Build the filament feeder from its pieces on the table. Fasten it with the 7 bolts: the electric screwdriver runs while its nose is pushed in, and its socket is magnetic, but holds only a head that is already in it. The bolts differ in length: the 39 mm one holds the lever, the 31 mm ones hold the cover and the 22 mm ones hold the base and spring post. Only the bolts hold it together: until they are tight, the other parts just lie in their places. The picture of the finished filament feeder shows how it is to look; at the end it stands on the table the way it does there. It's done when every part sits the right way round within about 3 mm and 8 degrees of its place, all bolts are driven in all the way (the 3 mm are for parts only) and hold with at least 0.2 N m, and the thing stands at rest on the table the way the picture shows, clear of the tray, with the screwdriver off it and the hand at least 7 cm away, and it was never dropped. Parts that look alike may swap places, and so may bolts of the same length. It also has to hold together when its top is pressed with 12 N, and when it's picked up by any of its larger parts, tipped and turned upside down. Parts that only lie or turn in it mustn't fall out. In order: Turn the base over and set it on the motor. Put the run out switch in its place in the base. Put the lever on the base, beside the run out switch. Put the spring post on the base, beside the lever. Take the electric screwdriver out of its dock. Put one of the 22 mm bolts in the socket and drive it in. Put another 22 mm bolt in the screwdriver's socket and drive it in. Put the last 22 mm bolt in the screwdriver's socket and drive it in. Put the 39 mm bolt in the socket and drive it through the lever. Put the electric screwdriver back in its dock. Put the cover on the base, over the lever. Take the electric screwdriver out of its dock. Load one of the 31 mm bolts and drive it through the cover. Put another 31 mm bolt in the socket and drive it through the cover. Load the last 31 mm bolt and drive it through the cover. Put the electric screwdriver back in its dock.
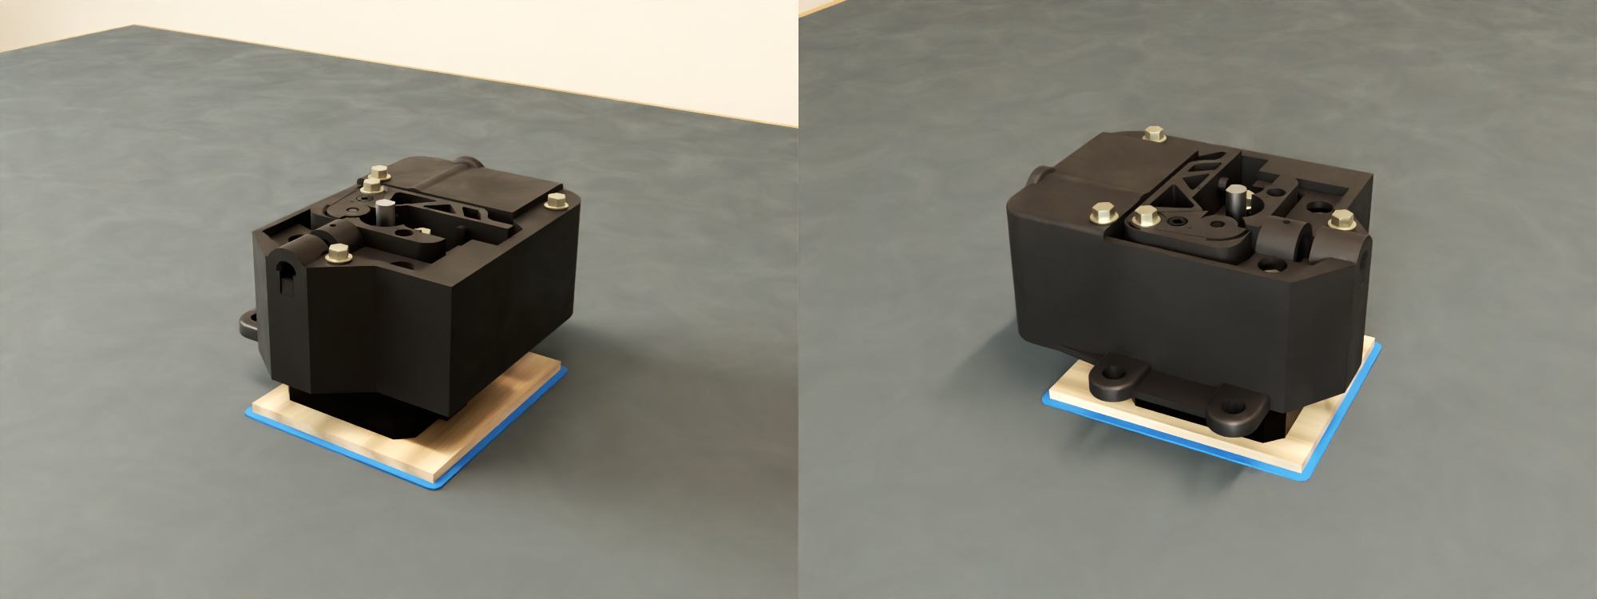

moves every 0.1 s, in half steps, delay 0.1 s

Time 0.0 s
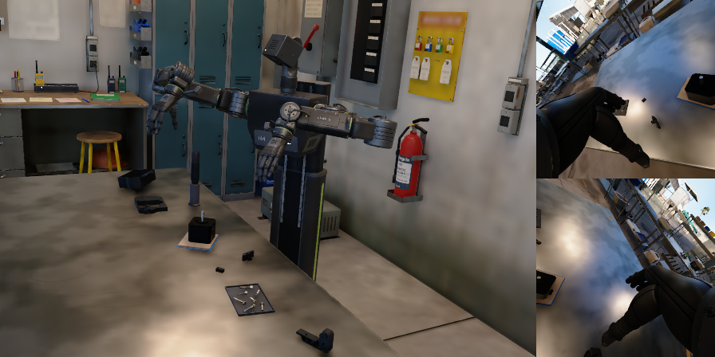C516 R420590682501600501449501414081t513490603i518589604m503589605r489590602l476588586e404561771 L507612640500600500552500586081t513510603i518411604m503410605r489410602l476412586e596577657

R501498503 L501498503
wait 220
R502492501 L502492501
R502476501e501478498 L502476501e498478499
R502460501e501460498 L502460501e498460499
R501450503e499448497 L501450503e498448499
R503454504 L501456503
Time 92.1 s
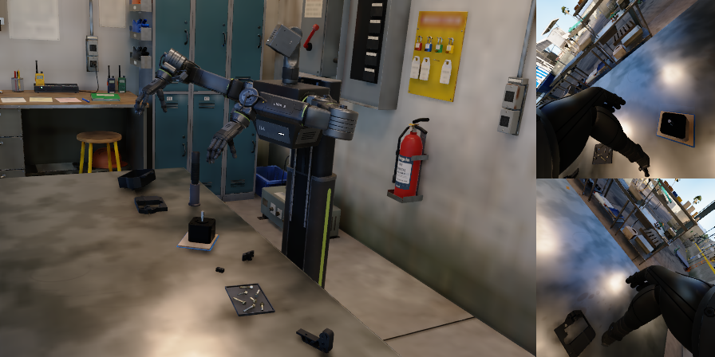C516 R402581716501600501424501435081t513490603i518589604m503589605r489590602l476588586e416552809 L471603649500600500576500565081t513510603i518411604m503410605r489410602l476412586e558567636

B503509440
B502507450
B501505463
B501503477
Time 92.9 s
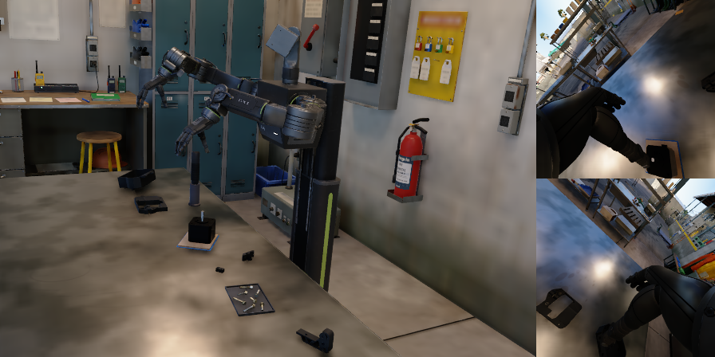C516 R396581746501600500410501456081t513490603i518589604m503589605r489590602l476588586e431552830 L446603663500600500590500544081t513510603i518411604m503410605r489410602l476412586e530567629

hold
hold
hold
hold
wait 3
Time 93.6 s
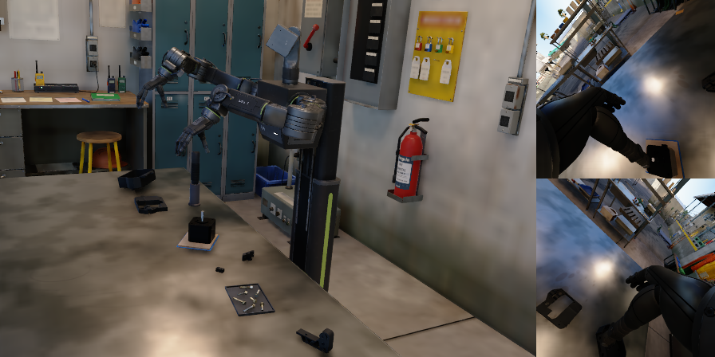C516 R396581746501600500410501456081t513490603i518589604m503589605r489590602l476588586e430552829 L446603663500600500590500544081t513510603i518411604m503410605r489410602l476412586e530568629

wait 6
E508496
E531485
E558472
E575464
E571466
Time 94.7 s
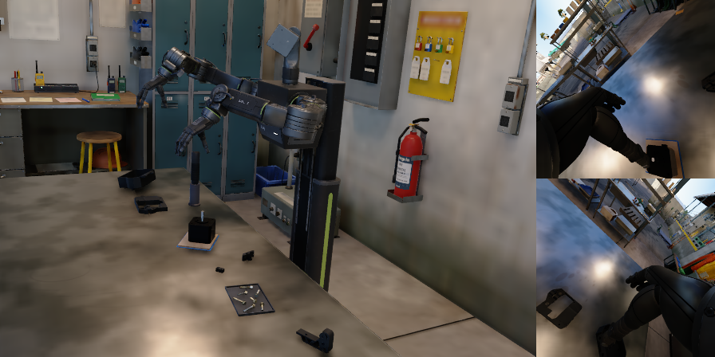C516 R396581746501600500410501456081t513490603i518589604m503589605r489590602l476588586e430552829 L446603663500600500590500544081t513510603i518411604m503410605r489410602l476412586e530567629

E547477
hold
hold
hold
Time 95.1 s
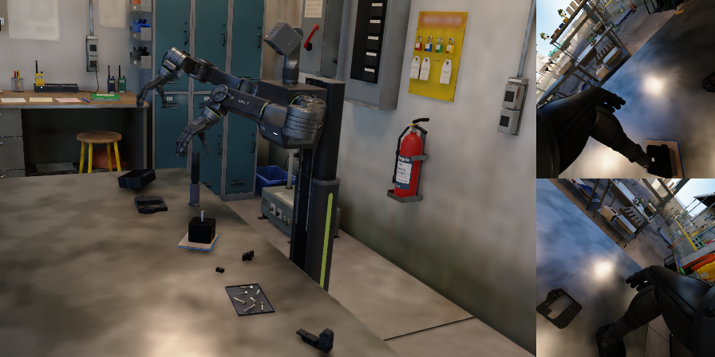C516 R396581746501600500410501456081t513490603i518589604m503589605r489590602l476588586e430552829 L446603663500600500590500544081t513510603i518411604m503410605r489410602l476412586e530567629

hold
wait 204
R500500502
R487516503499504496500
R453552509495514488500
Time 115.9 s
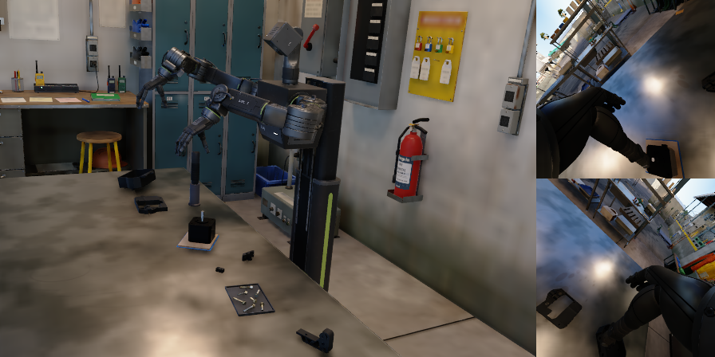C516 R396581746501600500410501456081t513490603i518589604m503589605r489590602l476588586e430552829 L446603663500600500590500544081t513510603i518411604m503410605r489410602l476412586e530567629

R408610523493528480500e487540493
R366672552492544473500e483558492
R341728595494556474500e485574492
R342764642501562480500e489586495
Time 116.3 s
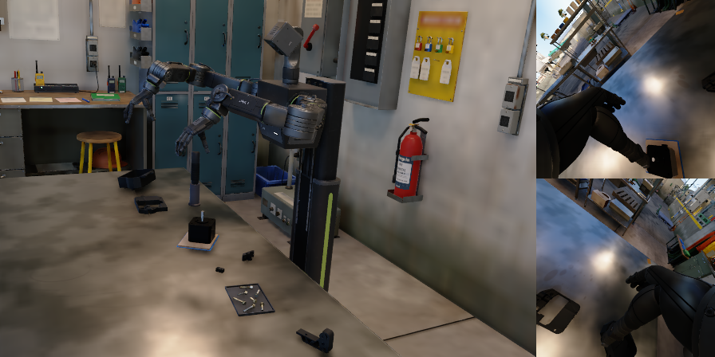C516 R380600750514599495405512472081t513490603i518589604m503590605r489590602l476588586e429558828 L446603663500600500590500544081t513510603i518411604m503410605r489410602l476412586e530567629

R365766679507560489500e494588499
R400734692513552497500 Le498496500
R435678672516538502500
R467610619513524505500
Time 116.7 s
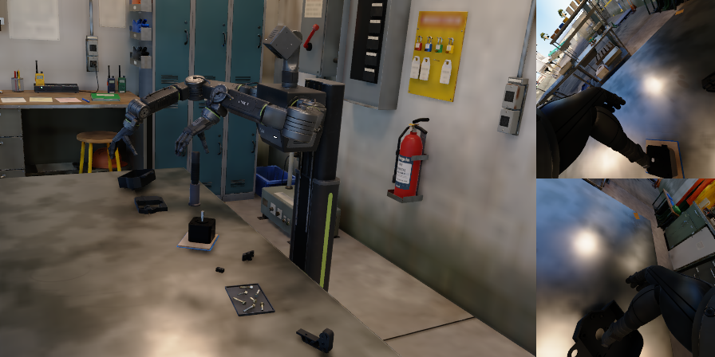C516 R360639773521598493402521501081t513490603i518589604m503590605r489590602l476588586e427572828 L446603663500600500590500544081t513510603i518411604m503410605r489410602l476412586e530569630

R486556565
hold
hold
hold
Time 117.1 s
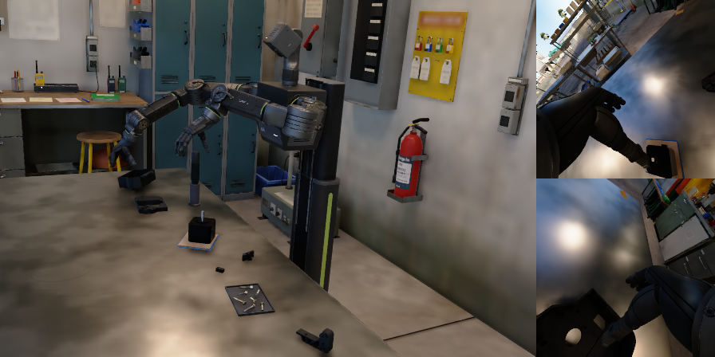C516 R355653789518598496403519512081t513490603i518589604m503590605r489590602l476588586e427576829 L446603663500600500590500544081t513510603i518411604m503410605r489410602l476412586e530568630

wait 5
Rt500502501i500498501m500498500r500498500l500499501
R506510501t500507501i500493501m500492500r500492500l500495503
R510522500500502500500t500511501i500488501m500488500r500488500l500491504
R512534501t500512500i500488500m500488500r500488500l501491504
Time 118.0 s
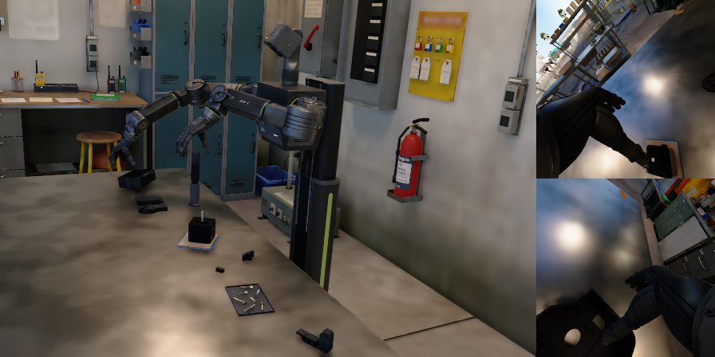C516 R355653789518598496403518513081t513491604i518588605m503588605r490589602l476587586e428577829 L446603663500600500590500544081t513510603i518411604m503410605r489410602l476412586e530568630

R511536498t500512500i500489500m500488500r500488500l501492503
R507526498t500512500i500489500m500488500r500488500l500491502
R504514499t500513500i500488500m500488500r500488500l500488501
Rt500505500i500499500m500499500r500495500l500493500
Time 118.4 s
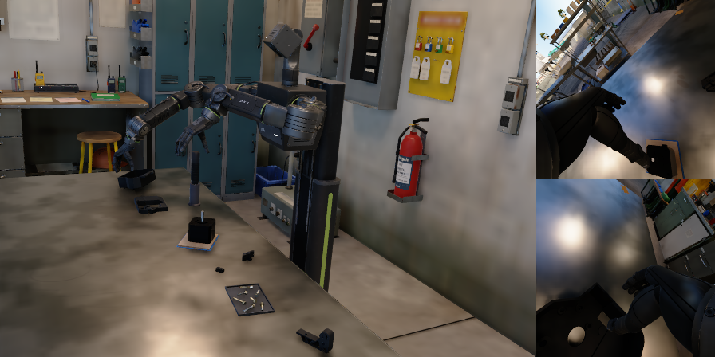C516 R356659789518598496403519513051t513507604i518571606m503571605r490571602l477575591e427579828 L446603663500600500590500544081t513510603i518411604m503410605r489410602l476412586e530568630

Rt501517497i500493499m500497499r500496500l500494500
Rt502529491i500486497m500493498r500497500
Rt504537485i499479495m500488497
Rt503527488i499483495m500488498
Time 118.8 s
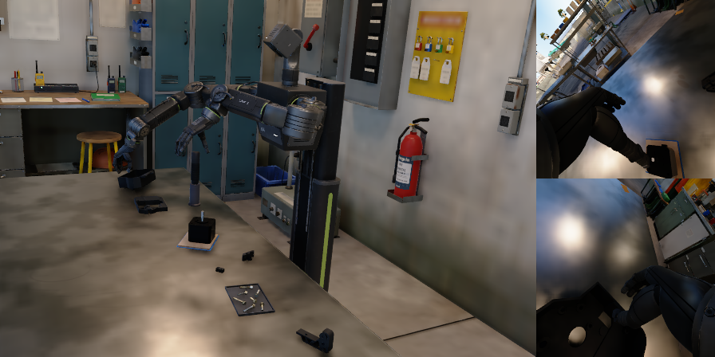C516 R356660789518598496403518513023t513527602i518560605m503564604r490564602l477565592e427579828 L446603663500600500590500544081t513510603i518411604m503410605r489410602l476412586e530568630

Rt498478507i500509502m500502502
Ri501511503
hold
hold
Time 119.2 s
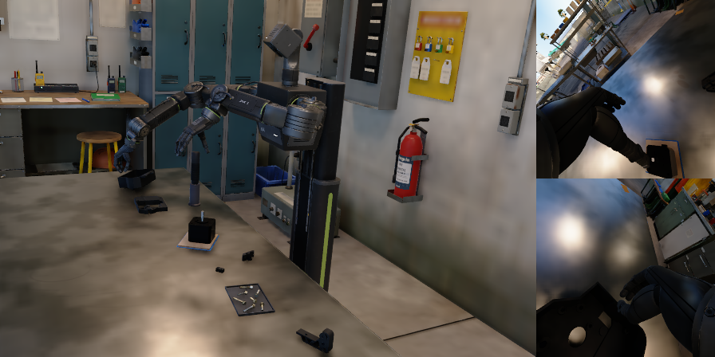C516 R356660789518598496403518513018t513528602i517558604m503559605r490562602l477564592e427579828 L446603663500600500590500544081t513510603i518411604m503410605r489410602l476412586e530568630

hold
hold
Rt500499500
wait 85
Lt500503499i500496498m500498499
Lt500510495i500489494m500492496r500495498l500498499
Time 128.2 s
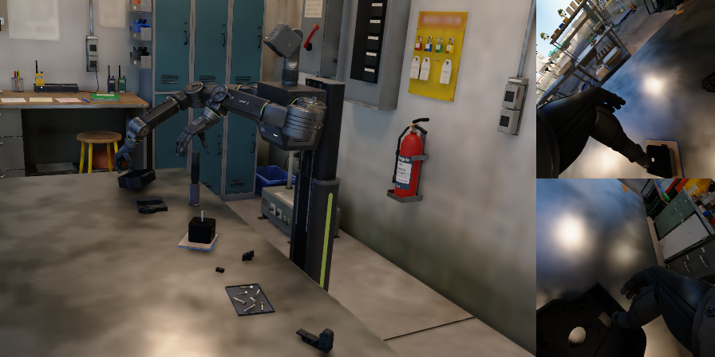C516 R356660789518598496403518513032t512517604i518561605m503561605r490562602l477564592e427579828 L446603663500600500590500544081t513510603i518411604m503410605r489410602l476412586e530568630

Lt499516491i500484490m500488493r500488493l499492495
Lt499516488i500481487m500482488r500485491l499489491
Lt498511491i500486489m500487490r500485489l498485486
Lt499506494i500492492m500491493
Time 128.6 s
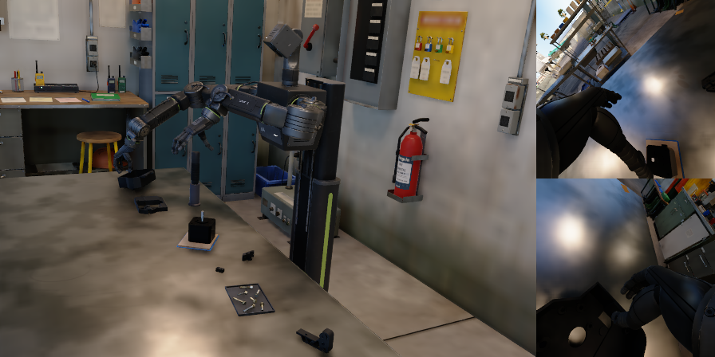C516 R356660789518598496403518513032t512517604i518561605m503561605r490562602l477564592e427579828 L446603663500600500590500544081t512527593i517396596m503395596r489397595l476405580e530568630

Lt500503497i500498497r500494495
Li500498496l499497496
Lt502501499i500499497
Lr500500499l500499499
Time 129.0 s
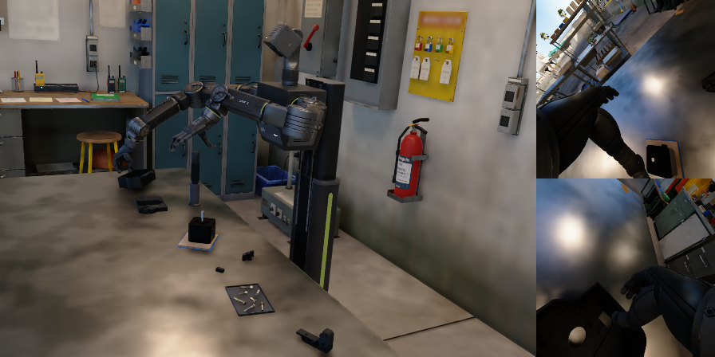C516 R356660789518598496403518513032t512517604i518561605m503561605r490562602l477564592e427579828 L446603663500600500590500544081t511531589i517391591m503389591r489389588l474395570e530568630

Lt501500500
Li500499500
hold
R504502501
R506508501
R506512501500498500500
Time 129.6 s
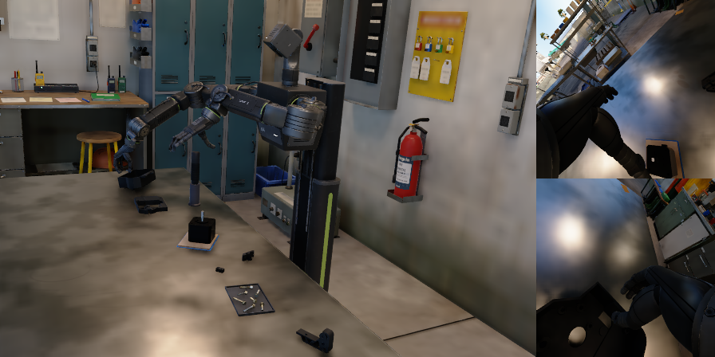C516 R356660789518598496403518513032t512517604i518561605m503561605r490562602l477564592e427579828 L446603663500600500590500544081t513531589i518389589m503389591r489389588l474394569e530568630

R506512501
R506512501
R506512499
R506512499
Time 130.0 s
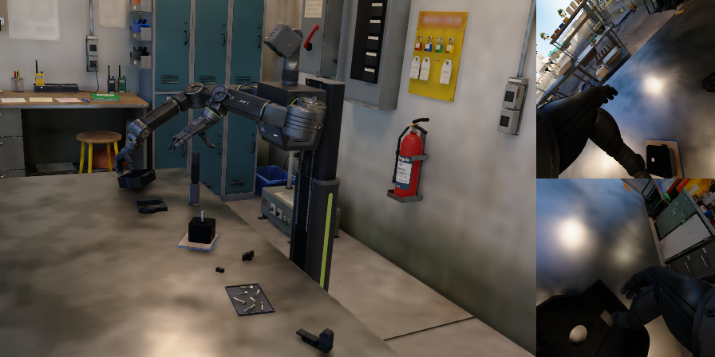C516 R357662789518598496403519513032t512517604i518561605m503561605r490562602l477564592e427581828 L446603663500600500590500544081t513531589i518390590m503389591r489389588l474394569e530568630

R504512501
R504512501
R506512501
R506512499
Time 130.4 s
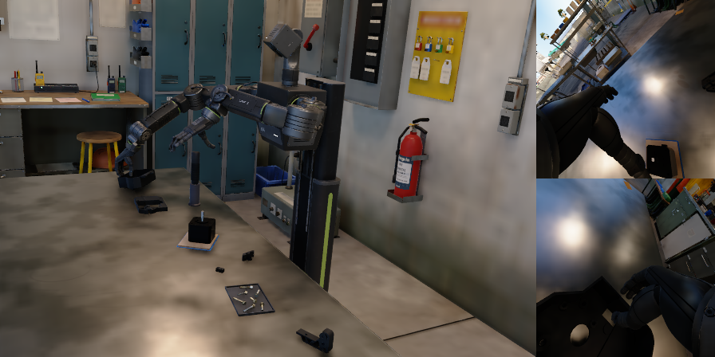C516 R357665789518598496403519513032t512517604i518561605m503561605r490562602l477564592e427582827 L446603663500600500590500544081t513531589i518390590m503389591r489389588l474394569e530568630

R506510501
R504506501
hold
R502500500
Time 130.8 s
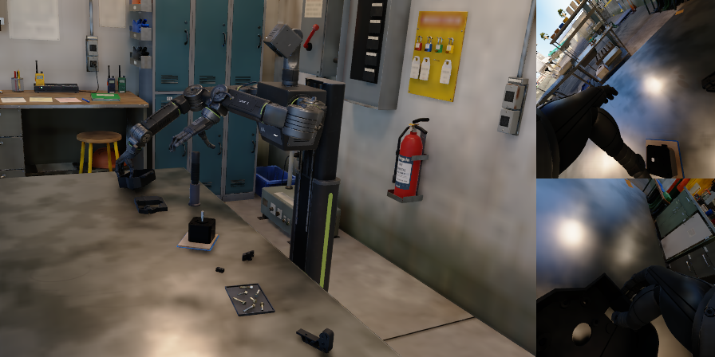C516 R358667789518598496403519513032t512517604i518561605m503561605r490562602l477564592e427583827 L446603663500600500590500544081t513531589i518390590m503389591r489389588l474394569e530568630

Rt500502500i500497500m500497500r500497500l500498500
Rt500505500i500495500m500495500r500495500l500496500
Ri500495500m500495500r500495500l500496500
Rt500504500i500495500m500495500r500495500l500495500
Rt500504500i500495500m500495500r500495500l500495500
